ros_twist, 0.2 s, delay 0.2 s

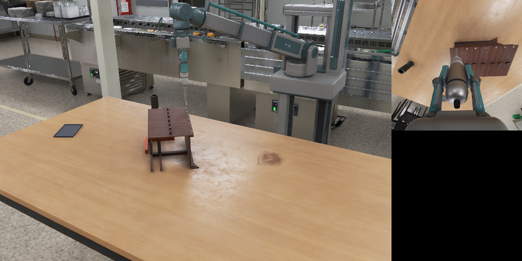R 821 -241 343, -1 1 -100, 78 63 0, 34. Base. Camera 2148 689 763, -76 -51 -40, -54 84 -3

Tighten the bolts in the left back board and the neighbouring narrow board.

twist: {linear: {x: 0.001, y: 0.000, z: -0.008}, angular: {x: 0.00, y: 0.00, z: 0.00}}
gripper: {position: 0.000}
cmd_vel: {linear: {x: 0.000, y: 0.000}, angular: {z: 0.00}}
